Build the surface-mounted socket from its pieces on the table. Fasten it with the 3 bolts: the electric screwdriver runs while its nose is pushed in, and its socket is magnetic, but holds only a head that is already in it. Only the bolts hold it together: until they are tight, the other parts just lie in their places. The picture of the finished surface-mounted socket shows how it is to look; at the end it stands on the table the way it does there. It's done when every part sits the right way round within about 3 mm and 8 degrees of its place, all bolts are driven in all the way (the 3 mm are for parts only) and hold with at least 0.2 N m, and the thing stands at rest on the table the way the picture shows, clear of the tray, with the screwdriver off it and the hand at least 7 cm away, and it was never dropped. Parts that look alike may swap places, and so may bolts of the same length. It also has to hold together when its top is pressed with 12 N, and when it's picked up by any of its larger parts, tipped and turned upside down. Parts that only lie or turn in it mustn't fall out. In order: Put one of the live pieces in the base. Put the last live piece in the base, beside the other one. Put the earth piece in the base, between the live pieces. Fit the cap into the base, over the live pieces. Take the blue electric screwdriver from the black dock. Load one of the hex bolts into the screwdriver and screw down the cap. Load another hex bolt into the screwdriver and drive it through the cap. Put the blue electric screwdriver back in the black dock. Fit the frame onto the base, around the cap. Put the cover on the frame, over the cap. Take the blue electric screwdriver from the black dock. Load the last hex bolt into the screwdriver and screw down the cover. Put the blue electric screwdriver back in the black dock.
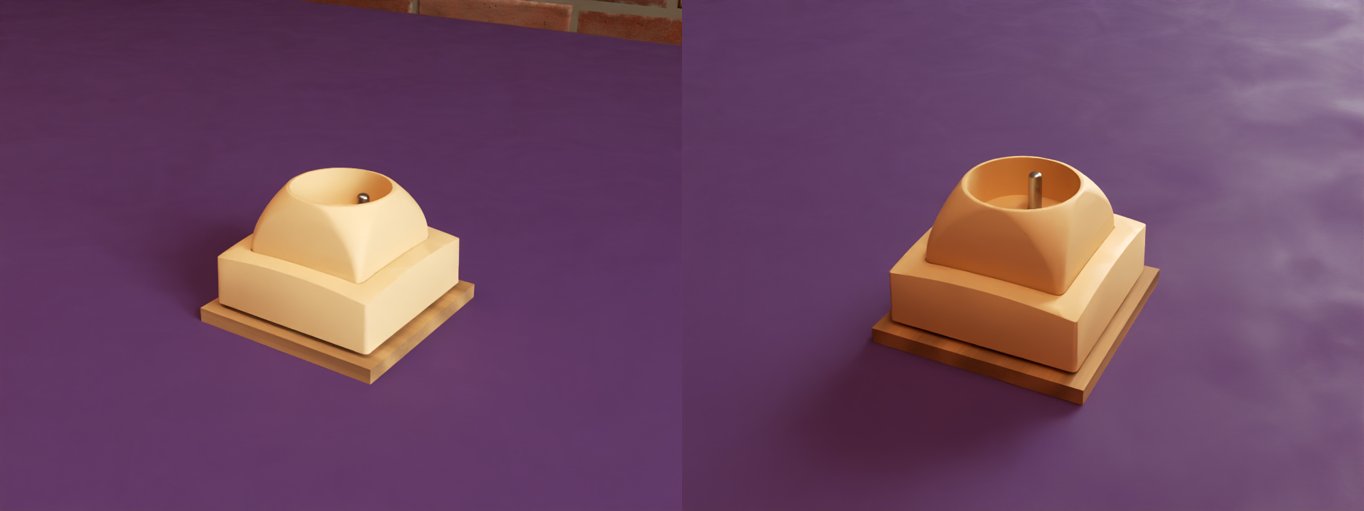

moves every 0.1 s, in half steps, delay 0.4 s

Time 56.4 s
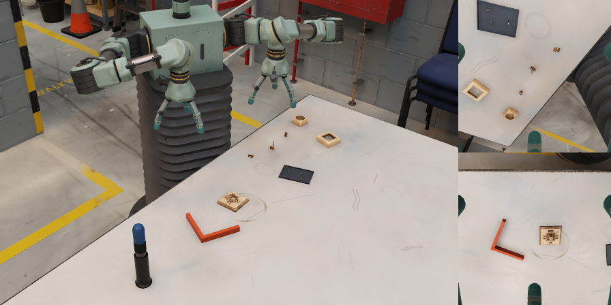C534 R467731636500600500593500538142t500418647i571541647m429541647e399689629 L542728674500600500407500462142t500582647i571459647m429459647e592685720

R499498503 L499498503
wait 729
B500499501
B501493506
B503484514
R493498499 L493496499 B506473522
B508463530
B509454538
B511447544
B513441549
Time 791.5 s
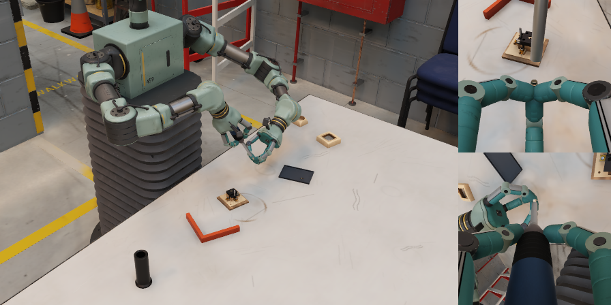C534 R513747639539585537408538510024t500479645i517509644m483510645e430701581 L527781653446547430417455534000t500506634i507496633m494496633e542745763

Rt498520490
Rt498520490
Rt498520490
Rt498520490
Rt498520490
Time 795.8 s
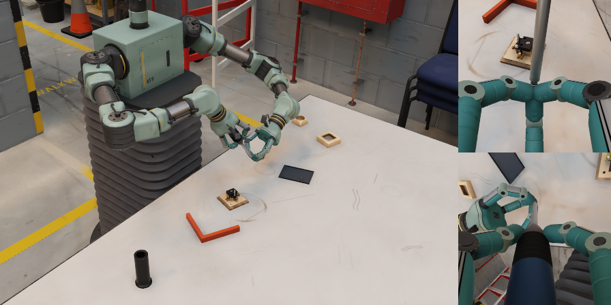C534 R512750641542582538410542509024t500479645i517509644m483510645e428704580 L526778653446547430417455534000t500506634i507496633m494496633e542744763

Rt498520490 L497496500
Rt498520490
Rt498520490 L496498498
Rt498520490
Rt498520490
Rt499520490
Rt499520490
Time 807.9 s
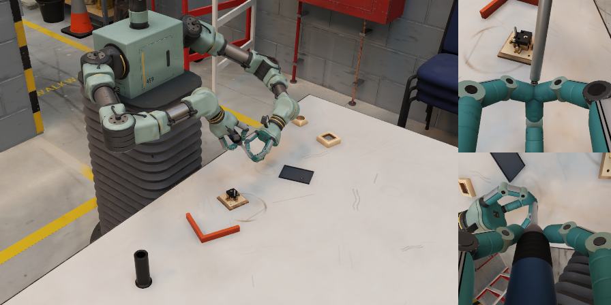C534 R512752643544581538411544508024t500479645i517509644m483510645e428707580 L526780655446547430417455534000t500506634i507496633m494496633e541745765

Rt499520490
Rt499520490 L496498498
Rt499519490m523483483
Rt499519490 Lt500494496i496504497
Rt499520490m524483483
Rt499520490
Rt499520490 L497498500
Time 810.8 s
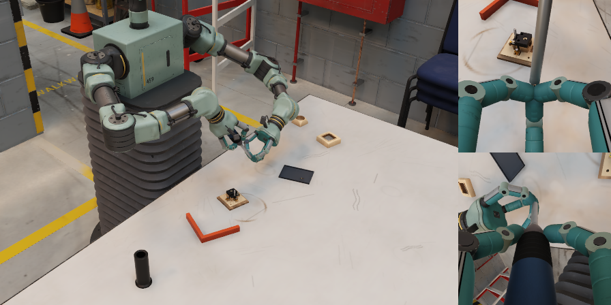C534 R512752643544582538411544508024t500479645i517509644m483510645e428706580 L525780655446547430417455534000t500506634i507496633m494496633e541745765

Rt499519490
Rt499520490
Rt499520490 L498498501
Rt499520490 L498500501
Rt499519490 L500502503m505503496
Rt499520490 L501506504t500495496i497504498m504503497
Rt499520490 L503510508i497503498
Rt499520490 L505514509m503502498
Rt499520490 L507514509t500496497i497502498
Rt499520490 L507516509
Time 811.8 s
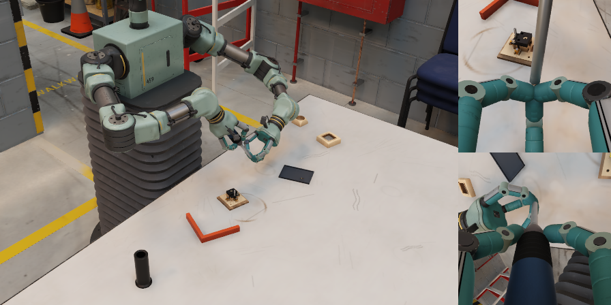C534 R512753643544582538411544508024t500479645i517509644m483510645e428707580 L526780655446547430417456534000t500506634i507496633m494496633e541745765

Rt499520490 L506514508
Rt499520490
Rt499520490
Rt499520490
Rt499520490
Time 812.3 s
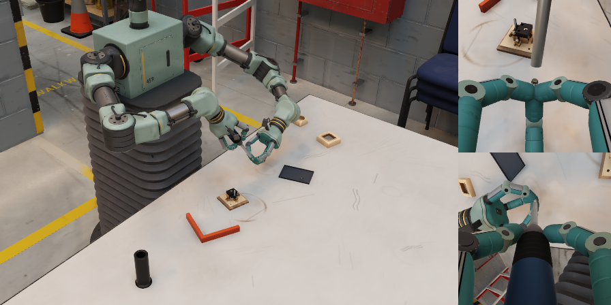C534 R512752643544581538411544508024t500479645i517509644m483510645e428707580 L527784657446547430417455534000t500506634i507496633m494496633e541746765

Rt499520490 Lt500497497
Rt499519490 Lm502502498
Rt499519490 Li498501498
Rt499520490
Rt499520490
Rt499520490
Rt499520490
Rt499520490
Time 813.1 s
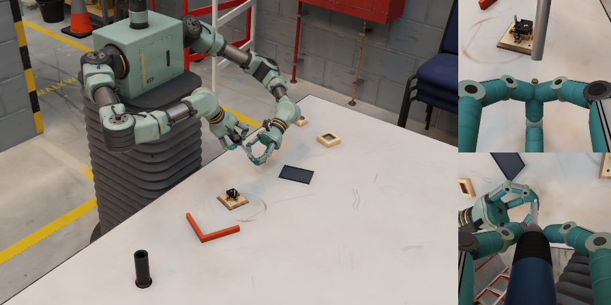C534 R512752643544581538411544508024t500479645i517509644m483510645e428707580 L528785657446547430417455534000t500507634i507496633m493496633e540746766

Rt499520490
Rt499519490
Rt499519490
Rt499520490
Rt499520490
Rt499520490i480489488 Lt500494496i495503497m506504496
Rt499519490
Rt499519490
Rt499520490
Rt499520490
Rt499520490
Rt499519490m523482483
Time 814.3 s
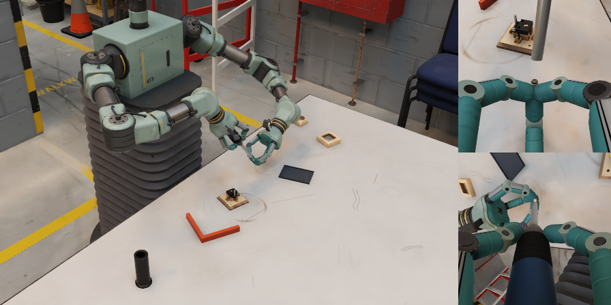C534 R512752643544581538411544508024t500479645i517509644m483510645e428707580 L528785657446547430417455534000t500506633i507496633m494496633e540746766

Rt499519490
Rt499520490
Rt499520490
Rt499520490
Rt499519490
Rt499519490
Rt499520490
Rt499520490m524483483
Rt499520490
Rt499519490
Rt499519490
Rt499519490
Rt499520490
Rt499520490
R500498503501502502500t499519490
R499500506t499519490
R502502509500502503500t499519490
R500502510498502504500t499520490
R502500509t499520490
R501500507500500503500t499519490
Rt499519490 Li495502497
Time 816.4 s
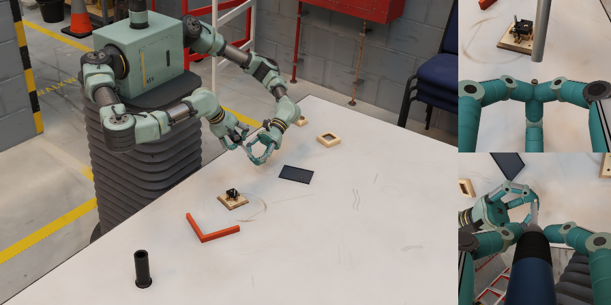C534 R512753643543582538410544509024t500479645i517509644m483510645e428707581 L528785657446547430417455534000t500506633i507496633m494496633e540746766

Rt499519490
Rt499520490
Rt499520490
Rt499519490
Rt499519490
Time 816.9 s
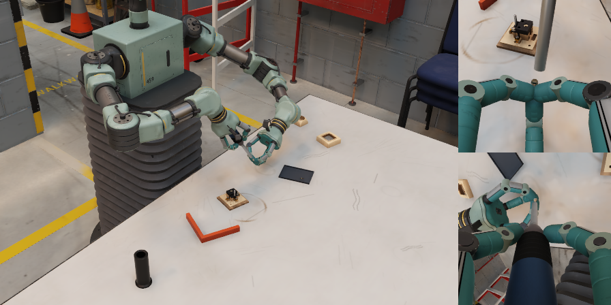C534 R513754645542583538410542509024t500479645i517509644m483509645e431707582 L528785657446547430417455534000t500506633i507496633m494496633e540746766

Rt499519490
Rt499520490
Rt499520490
Rt499519490
Rt499519490
Rt499519490i481488488
Rt499520490
Rt499520490
Rt499520490
Rt499519490
Rt499519490
Rt499519490
Rt499520490
Rt499520490i480489488
Rt499520490
Rt499519490
Rt499519490
Rt499519490
Rt499519490
Rt499519490
Rt499519490
Rt499519490
Rt499519490
Rt499519490
Rt499519490
Rt499519490
Rt499519490
Rt499519490
Rt499519490 Lt500494495
Rt499519490
Rt499519490
Rt499519490
Rt499519490
Rt499519490
Rt499519490
Rt499519490
Rt499519490
Rt499519490 Li495501498
Rt499519490
Rt499519490
Rt499519490
Rt499519490
Rt499519490
Rt499519490
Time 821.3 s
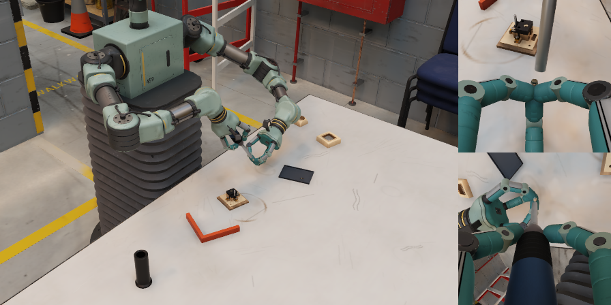C534 R513754645542583538409542509024t500479645i517509644m483510645e431707582 L528785657446547430417455534000t500506633i507496633m494496633e540746766

Rt499519490
Rt499519490
Rt499519490
Rt499519490
Rt499519490
Rt499519490
Rt499519490
Rt499519490
Rt499519490
Rt499519490
Rt499519490
Rt499519490
Rt499519490
Rt499519490
Rt499519490
Rt499519490
Rt499519490
Rt499519490
Rt499519490
Rt499519490
Rt499519490 Li494501498
Rt499519490
Rt499519490
Rt499519490
Rt499519490
Rt499519490i480488487
Rt499519490
Rt499519490
Rt499519490
Rt499519490
Rt499519490
Rt499519490
Rt499519490
Rt499519490
Rt499519490
Rt499519490
Rt499519490
Rt499519490
Rt499519490
Rt499519490
Rt499519490
Rt499519490
Rt499519490
Rt499519490
Rt499519490
Rt499519490
Rt499519490
Rt499519490
Rt499519490
Rt499519490
Rt499519490
Rt499519490
Rt499519490
Rt499519490
Rt499519490
Rt499519490
Rt499519490
Rt499519490 L497496502
Rt499519490 L495492504
Rt499519490 L494488505
Rt499519490 L492484503
Rt499519490 L493484501
Rt499519490 L494486499
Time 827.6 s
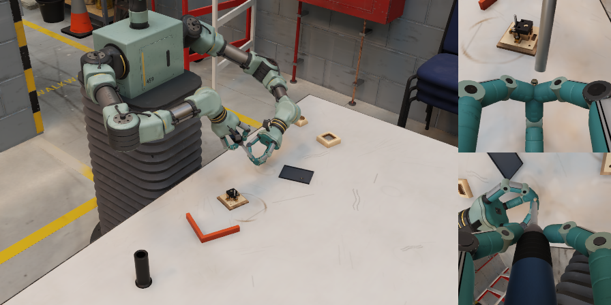C534 R513754645542583538409542509024t500479645i517509644m483510645e431707582 L528785657446547430417455534000t500506634i507496633m493496633e540746766

Rt499519490 L494490499
Rt499519490 L496492498
Rt499519490
Rt499519490
Rt499519490
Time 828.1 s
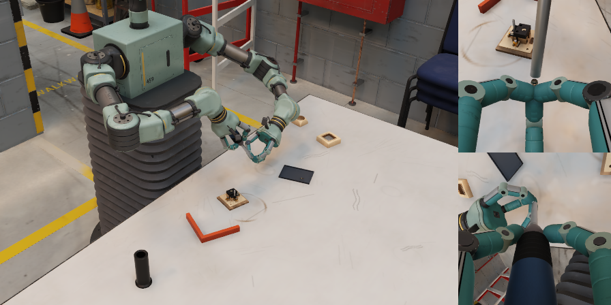C534 R513754645542583538409542509024t500479645i517509644m483510645e431707582 L527782658446547430417456534000t500506634i507496633m493496633e541745767

Rt499519490 L496496501
Rt499519490
Rt499519490 L496496498
Rt499519490
Rt499519490
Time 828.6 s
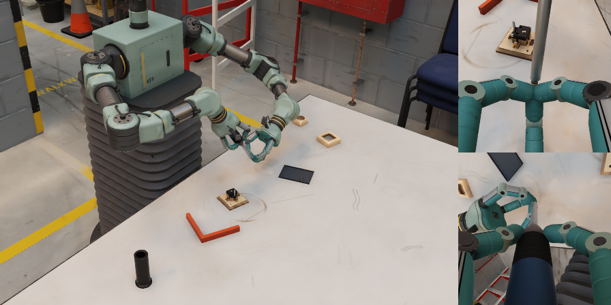C534 R513754645542583538409542509024t500479645i517509644m483510645e431707582 L527782657446547430417455534000t500506634i507496633m493496633e541745767

Rt499519490
Rt499519490 L496498498
Rt499519490
Rt499519490
Rt499519490 L496498501
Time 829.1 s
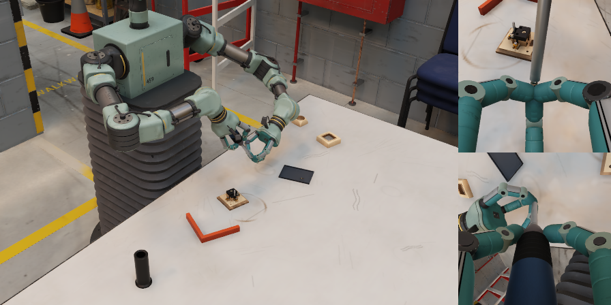C534 R513754645542583538410542509024t500479645i517509644m483510645e431707582 L526782657446547430417455534000t500506634i507496633m493496633e541745766

Rt499519490
Rt499519490 L496498501
Rt499519490
Rt499519490 L496498498
Rt499519490
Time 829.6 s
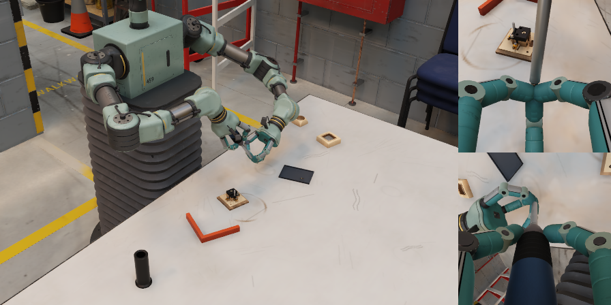C534 R513754645542583538410542509024t500479645i517509644m483510645e431707582 L526782657446547430417456534000t500506634i507496633m493496633e541745766

Rt499519490
Rt499519490 Li496502498
Rt499519490
Rt499519490 L496498498
Rt499519490 L497496500
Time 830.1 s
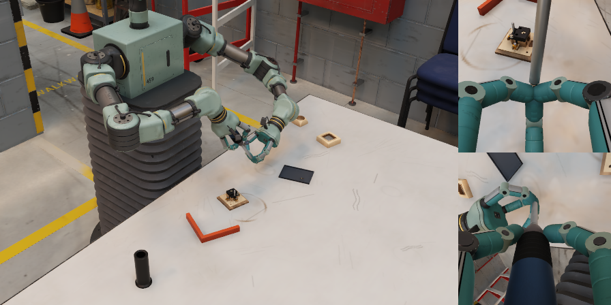C534 R513754645542583538409541509024t500479645i517509644m483510645e431707582 L526782657446547430417455534000t500506633i506495633m494496633e541746766

Rt499519490m523482482
Rt499519490 L498494501
Rt499519490 L498494501
Rt499519490 L498494501
Rt499519491i480489488m523482483
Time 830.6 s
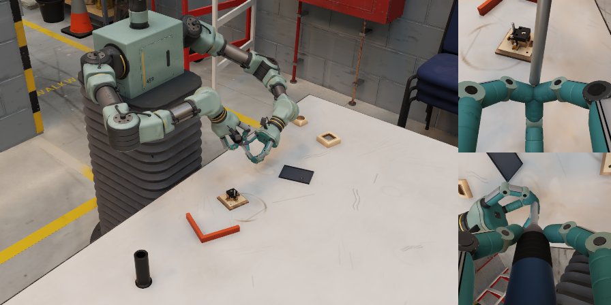C534 R513754645542583537409541509024t500479645i517509644m483510645e431707582 L526782656446547430417455534000t500506633i506495633m494496633e541746766

Rt499519491
Rt499519490
Rt499519490 Li496503498
Rt499520490
Rt499519490
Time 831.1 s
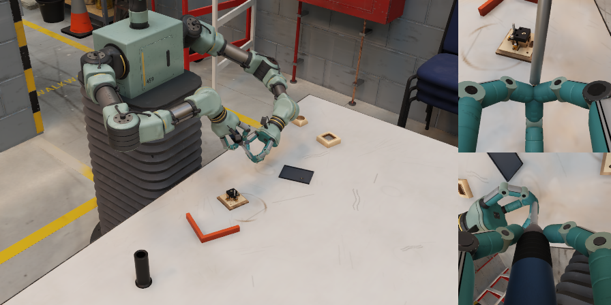C534 R513754645542583537409542509024t500479645i517509644m483509645e431707582 L526782657446547430417456534000t500506633i506495633m494496633e541745766

Rt499519490
Rt499519490
Rt499519490
Rt499519490
Rt499519490
Rt499519490
Rt499519490
Rt499519490
Rt499519490
Rt499519490 Li497503498
Rt499519490
Rt499519490
Rt499519490
Rt499519490
Rt499519490 Li497504498
Rt499519490
Rt499519490
Rt499519490
Rt499519490
Rt499519490
Rt499519490m523483483
Rt499519490
Rt499519490
Rt499519490
Rt499519490
Rt499519490
Rt499519490
Rt499519490
Rt499519490
Rt499519490
Rt499519490
Rt499519490
Rt499519490i480488487
Rt499519490
Rt499519490
Rt499519490 Li497505498
Rt499519490
Rt499519490
Rt499519490
Rt499519490
Rt499519490
Rt499519490
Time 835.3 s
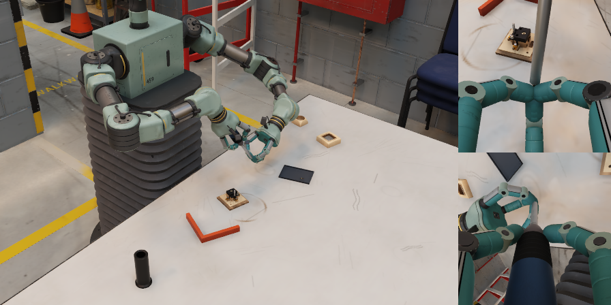C534 R512754645542583537409541509024t500479645i517509644m483509645e431707582 L526782657446547430417456534000t500506634i506496633m494496633e541745766

Rt499519490
Rt499519490
Rt499519490
Rt499519490
Rt499519490
Rt499519490
Rt499519490
Rt499519490
Rt499519490
Rt499519490
Rt499519490
Rt499519490
Rt499519490
Rt499519490
Rt499519490
Rt499519490
Rt499519490
Rt499519490 Li497505497
Rt499519490
Rt499519490
Rt499519490
Rt499519490
Rt499519490
Rt499519490
Rt499519490
Rt499519490
Rt499519490
Rt499519490
Rt499519490
Rt499519490
Rt499519490
Rt499519490
Rt499519490
Rt499519490
Rt499519490
Rt499519490
Rt499519490
Rt499519490
Rt499519490
Rt499519490
Rt499519490
Rt499519490
Rt499519490
Rt499519490
Rt499519490
Rt499519490
Rt499519490
Rt499519490
Rt499519490
Rt499519490
Rt499519490
Rt499519490
Rt499519490
Rt499519490 Lm505503497
Rt499519490 Lt500497498i499502499m502501499
Rt499519490 Lt500501500i501500500m499500500
Rt499519490 Lt500502500i502499500m498499500
Rt499519490i479489487 Lt500503500i503498500m497499500
Rt499519490 Lt500504500i503498500m497498500
Rt499519490 Lt500504500i503498500m498499500
Rt499519490 Li501499500
Rt499519490 Lt500501499
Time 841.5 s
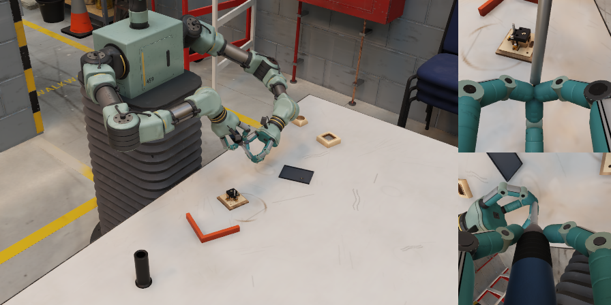C534 R512754645542583537409541509024t500479645i517509644m483509645e431707582 L526782657446547430417455534002t500508634i508495633m492495633e541745766

Rt499519490 Li499501499m500500499
Rt499519490
Rt499519490i480488487
Rt499519490
Rt499519490
